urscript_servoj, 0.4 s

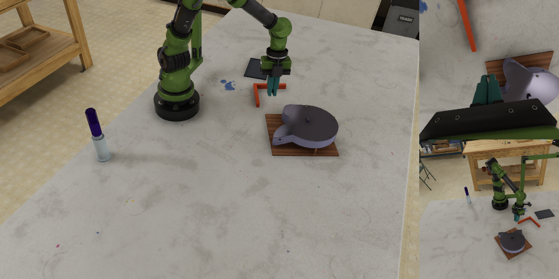R joints 30 23 63 121 -53 64 99, 322 114 109, 7 -13 -99, 89 46 0, 6. Camera 542 -841 811, -31 64 -70, 90 44 1
servoj([0.5183, 0.3932, 1.1031, 2.1079, -0.9269, 1.1218, 1.7314])
rq_move(239)

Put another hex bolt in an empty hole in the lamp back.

servoj([0.4958, 0.5511, 0.9796, 1.8234, -1.0483, 1.2726, 1.4548])
rq_move(244)
